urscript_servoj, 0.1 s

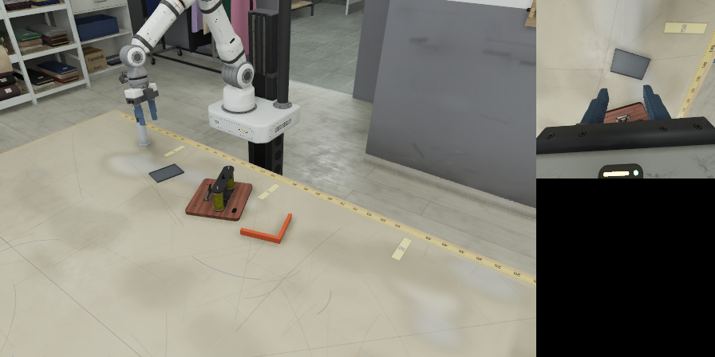R joints 6 19 108 12 53 -110, 547 -19 221, 4 16 -99, -99 -11 -5, 50. Torso joints 455. Base. Camera 1359 1109 844, -67 -49 -55, -59 81 0
servoj([0.1111, 0.3266, 1.8840, 0.2023, 0.9296, -1.9115])
rq_move(139)
set_torso([0.455])
set_base([0.000, 0.000, 0.0000])

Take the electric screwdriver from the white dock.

servoj([0.2031, 0.2741, 1.9092, 0.1558, 0.9595, -1.9638])
rq_move(127)
set_base([0.000, 0.000, 0.0001])
